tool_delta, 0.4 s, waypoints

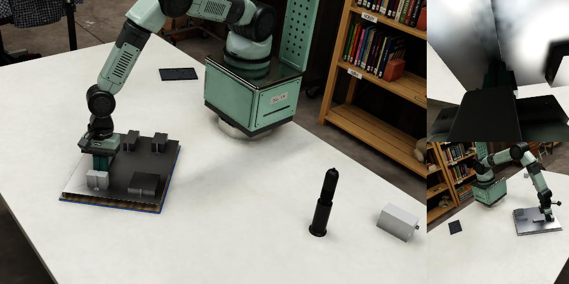R -255 884 1087, -2 98 -18, 99 0 -12, 6. Camera 1687, 4 57 82, 100 -7 0

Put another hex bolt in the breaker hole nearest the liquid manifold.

R501500505500500500497
